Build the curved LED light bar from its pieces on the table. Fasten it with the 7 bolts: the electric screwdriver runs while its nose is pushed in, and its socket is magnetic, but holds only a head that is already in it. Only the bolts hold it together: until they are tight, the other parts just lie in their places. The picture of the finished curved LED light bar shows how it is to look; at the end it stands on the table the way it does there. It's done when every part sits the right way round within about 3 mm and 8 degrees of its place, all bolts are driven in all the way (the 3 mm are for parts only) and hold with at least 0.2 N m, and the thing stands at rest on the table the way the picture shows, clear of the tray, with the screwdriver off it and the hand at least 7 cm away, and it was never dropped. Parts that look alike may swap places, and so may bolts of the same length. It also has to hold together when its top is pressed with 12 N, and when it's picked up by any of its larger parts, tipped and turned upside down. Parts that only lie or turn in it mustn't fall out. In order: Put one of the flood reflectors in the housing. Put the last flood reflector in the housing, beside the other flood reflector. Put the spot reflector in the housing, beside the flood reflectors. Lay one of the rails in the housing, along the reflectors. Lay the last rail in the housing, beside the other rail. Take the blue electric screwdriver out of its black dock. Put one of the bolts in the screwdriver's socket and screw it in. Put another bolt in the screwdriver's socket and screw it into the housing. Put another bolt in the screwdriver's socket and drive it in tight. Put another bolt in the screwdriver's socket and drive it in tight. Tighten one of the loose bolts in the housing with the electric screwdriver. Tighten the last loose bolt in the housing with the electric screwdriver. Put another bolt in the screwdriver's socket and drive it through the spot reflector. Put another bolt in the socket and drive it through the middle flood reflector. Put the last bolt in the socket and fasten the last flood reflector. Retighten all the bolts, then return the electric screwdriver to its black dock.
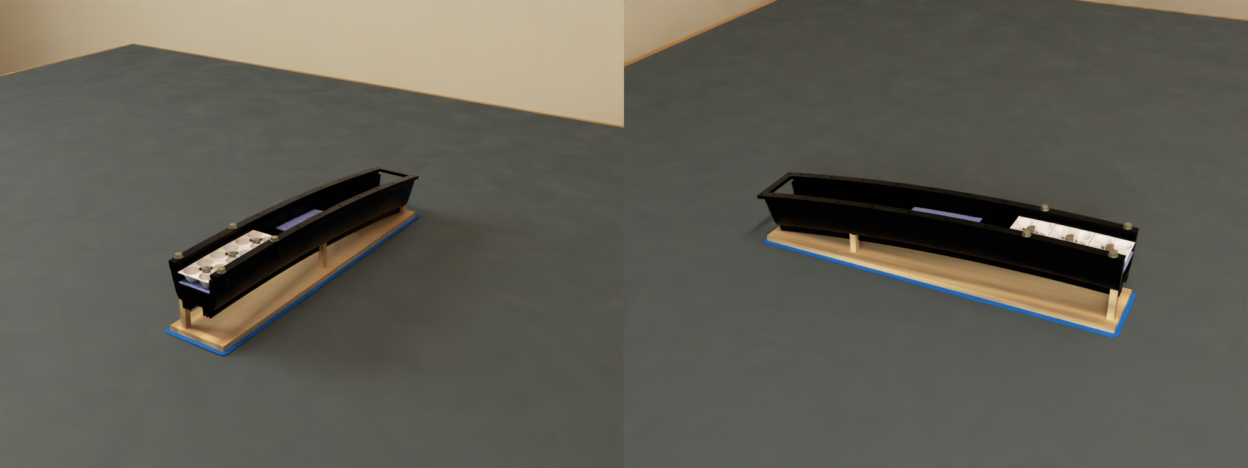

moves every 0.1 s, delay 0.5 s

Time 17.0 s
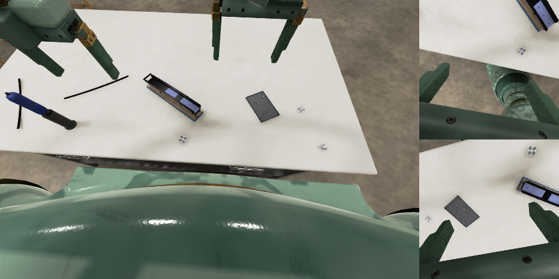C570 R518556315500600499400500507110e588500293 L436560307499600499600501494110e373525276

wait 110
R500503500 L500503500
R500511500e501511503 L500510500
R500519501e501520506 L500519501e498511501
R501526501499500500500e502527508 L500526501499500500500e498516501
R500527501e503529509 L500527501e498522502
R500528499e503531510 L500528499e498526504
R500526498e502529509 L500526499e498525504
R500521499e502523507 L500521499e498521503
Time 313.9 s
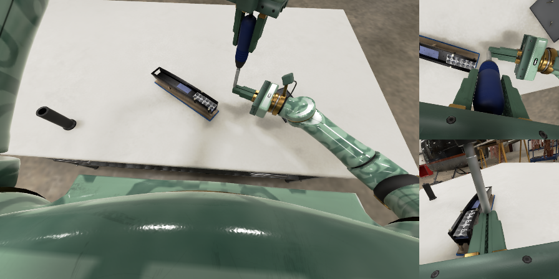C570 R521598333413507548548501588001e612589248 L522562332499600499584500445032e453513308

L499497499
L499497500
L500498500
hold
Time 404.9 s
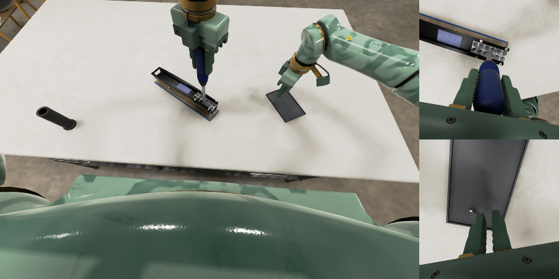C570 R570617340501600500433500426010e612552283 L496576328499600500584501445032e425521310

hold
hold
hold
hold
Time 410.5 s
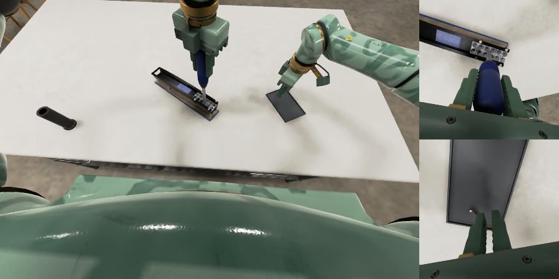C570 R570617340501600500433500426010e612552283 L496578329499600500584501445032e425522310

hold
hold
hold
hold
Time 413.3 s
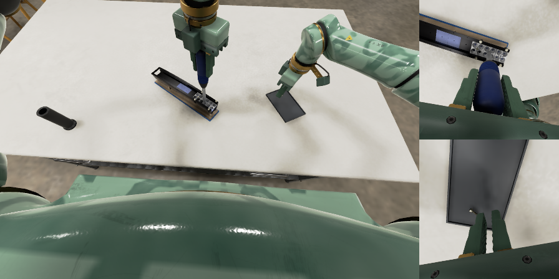C570 R570617340501600500433500426010e612552283 L496578329499600499584501445032e425522310

hold
hold
hold
hold
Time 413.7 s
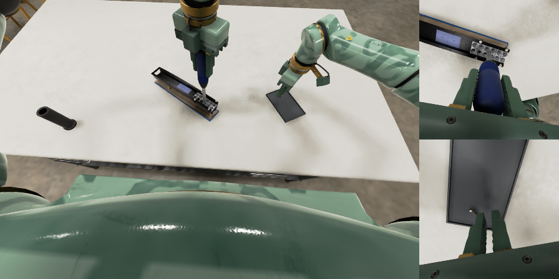C570 R570617340501600500433500426010e612552283 L496578329499600499584501445032e425522310

hold
hold
hold
hold
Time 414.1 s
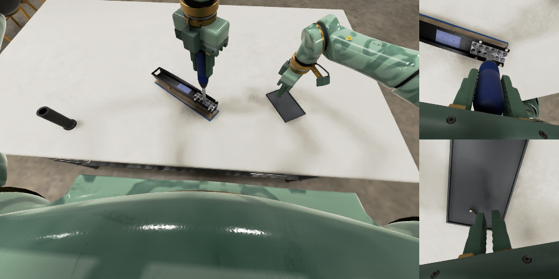C570 R570617340501600500433500426010e612552283 L496578329499600499584501445032e425522310

hold
hold
hold
hold
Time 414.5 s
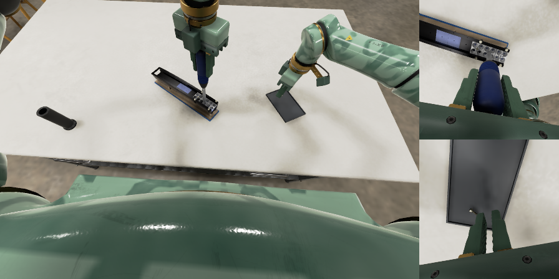C570 R570617340501600500433500426010e612552283 L496578329499600499584501445032e425522310

hold
hold
hold
hold
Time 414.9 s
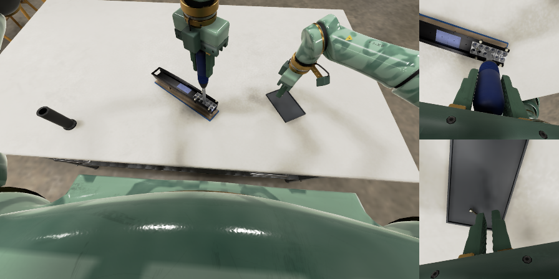C570 R570617340501600500433500426010e612552283 L496578329499600500584501445032e425522310

hold
hold
hold
hold
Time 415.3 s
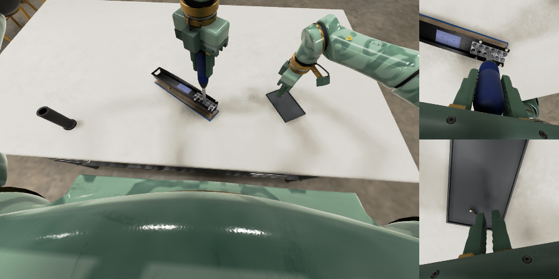C570 R570617340501600500433500426010e612552283 L496578329499600500584501445032e425522310

hold
hold
hold
hold
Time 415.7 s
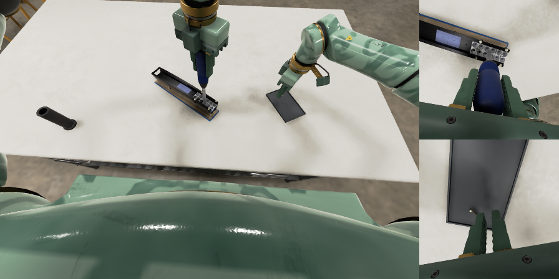C570 R570617340501600500433500426010e612552283 L496578329499600500584501445032e425522310

hold
hold
hold
hold
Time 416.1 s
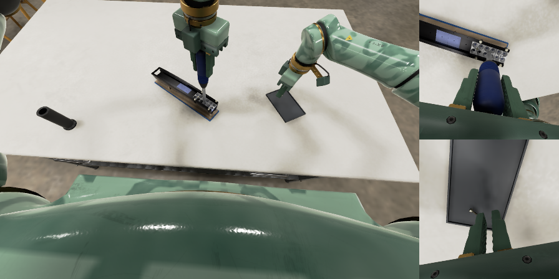C570 R570617340501600500433500426010e612552283 L496578329499600500584501445032e425522310

hold
hold
hold
hold
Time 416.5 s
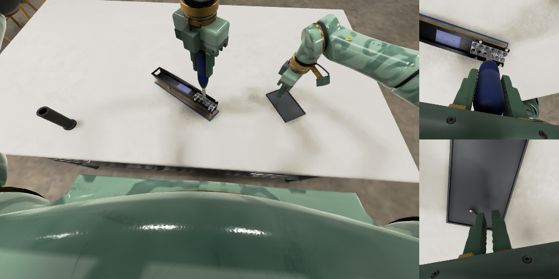C570 R570617340501600500433500426010e612552283 L496578329499600500584501445032e425522310

L499501500
L499500500
L500497500
L500494499
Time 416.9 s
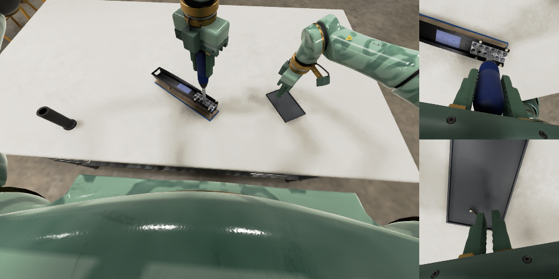C570 R570617340501600500433500426010e612552283 L496578329499600499584501445032e425522310

L501489499
L503482500
L508476502
L514472505
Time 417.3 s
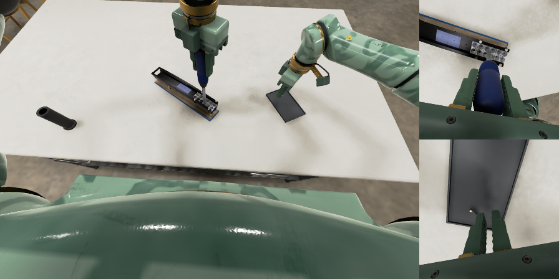C570 R570617340501600500433500426010e612552283 L496577328499600499584500445032e425521310

L522469508
L526469509
L525474509
L520481507
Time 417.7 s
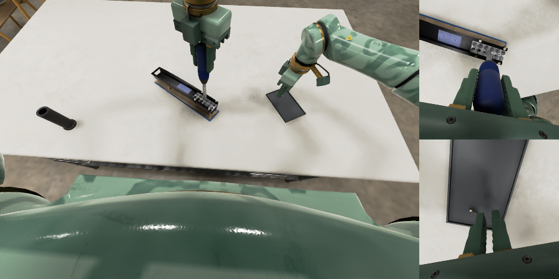C570 R570617340501600500433500426010e612552283 L497571329499600499584500445032e427517310

L513489505
L506494503
L502497501
hold
